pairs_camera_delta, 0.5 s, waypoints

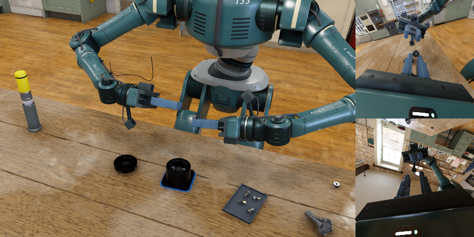R -7 -35 924, 93 21 -31, 32 -2 95, 24. L 56 12 919, -92 -9 38, 39 -6 92, 13. Base. Camera 676, 1 -84 -55

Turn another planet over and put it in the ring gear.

R: position x=+0 y=+0 z=+0 | L: position x=-23 y=-12 z=-6 rotation rx=+0.1 ry=-4.5 rz=+7.4 grip=-5 | base forward=+0 left=+0 turn_left=+0.0
